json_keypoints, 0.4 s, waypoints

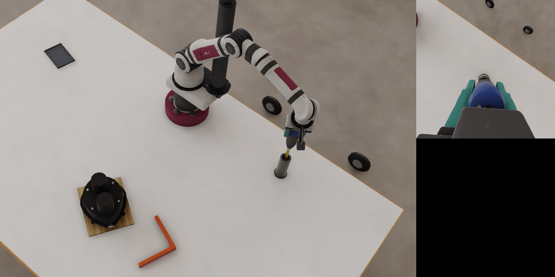R -6 436 240, -26 -14 -95, -49 87 1, 36. Camera 989 764 1655, -47 -31 -83, -63 78 6
{"arm": {"points": [26.1, 453.8, 354.3, 8.1, 412.1, 239.8, -19.5, 460.7, 240.1]}}

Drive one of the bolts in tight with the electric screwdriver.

{"arm": {"points": [53.4, 429.0, 427.8, 21.5, 407.9, 313.6, 15.1, 426.9, 313.6]}}
